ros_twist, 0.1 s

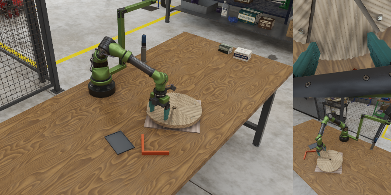R 476 -22 74, -1 0 -100, 100 -4 -1, 89. Camera 1272 -1065 1079, -53 63 -57, 76 65 2

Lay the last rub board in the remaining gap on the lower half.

twist: {linear: {x: -0.004, y: 0.059, z: -0.015}, angular: {x: 0.00, y: 0.00, z: 0.00}}
gripper: {position: 0.093}
